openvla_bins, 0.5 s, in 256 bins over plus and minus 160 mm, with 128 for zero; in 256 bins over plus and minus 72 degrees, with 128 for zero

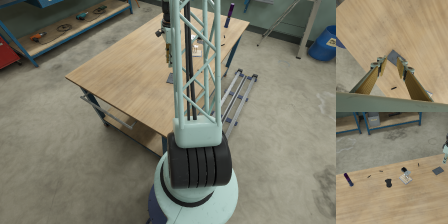R 12 -337 1025, 0 59 81, -27 -78 57, 40. Base. Camera 825, 0 -58 -82

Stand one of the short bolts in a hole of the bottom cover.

138 116 177 128 90 75 58 128 128 128
